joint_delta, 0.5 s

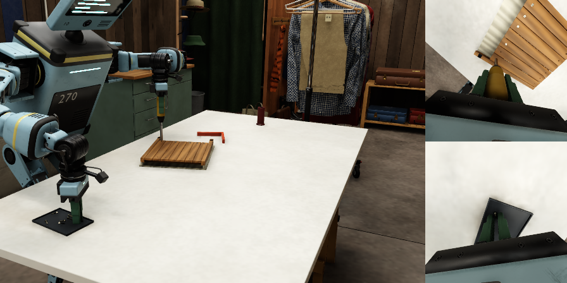R joints 100 59 -88 72 85 -75 166, 550 -478 775, 0 0 -100, 47 -88 0, 10. L joints 116 55 -83 132 93 -94 -62, 378 213 941, 0 -1 -100, 65 -76 0, 34. Torso joints 393. Base. Camera 1361 -1259 1328, -43 86 -29, 89 45 2

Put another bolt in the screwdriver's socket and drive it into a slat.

R499498499498500502499490 L490501494498489505491490 B500500500
